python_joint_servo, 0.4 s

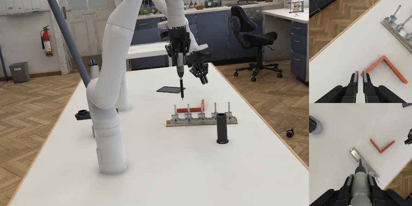R joints 23 24 -37 84 13 73 69, 362 21 296, 1 7 -100, 77 63 5, 32. L joints -41 34 -48 119 18 21 33, 500 274 129, 28 -31 -91, -74 -68 1, 10. Camera 217 -1520 623, 1 95 -31, 99 -4 -10
right.servo_j([0.396, 0.413, -0.651, 1.467, 0.224, 1.278, 1.203])
right.gripper.move(0.032)
left.servo_j([-0.713, 0.598, -0.843, 2.076, 0.316, 0.365, 0.574])
left.gripper.move(0.010)

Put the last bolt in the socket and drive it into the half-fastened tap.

right.servo_j([0.466, 0.440, -0.634, 1.556, 0.274, 1.235, 1.122])
right.gripper.move(0.022)
left.servo_j([-0.419, 0.446, -0.485, 2.128, 0.255, 0.335, 0.164])
